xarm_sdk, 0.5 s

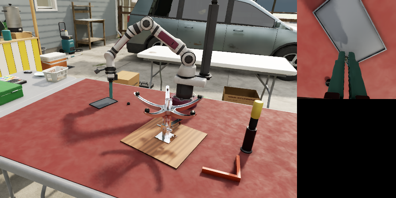R 173 -417 44, 17 7 -98, -81 -56 -18, 6. Camera 1217 218 557, -86 -32 -40, -36 93 3
arm.set_servo_cartesian([173.2, -416.6, 44.4, -169.8, -2.0, -56.0])
arm.set_gripper_position(65)

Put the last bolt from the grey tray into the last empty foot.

arm.set_servo_cartesian([173.6, -400.4, 50.1, -161.6, -16.4, -42.8])
arm.set_gripper_position(3)
